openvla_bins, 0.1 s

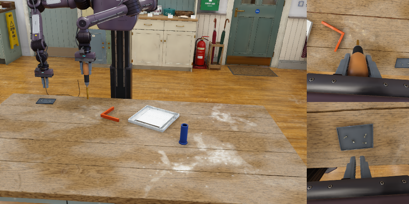R -735 -109 1977, -5 90 42, -100 -4 -3, 10. L -396 -175 1710, -4 91 42, -100 -6 4, 35. Base. Camera 862, 4 -91 -42

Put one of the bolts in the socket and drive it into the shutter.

130 130 127 129 143 130 23 128 128 128 128 128 128 57 128 128 128
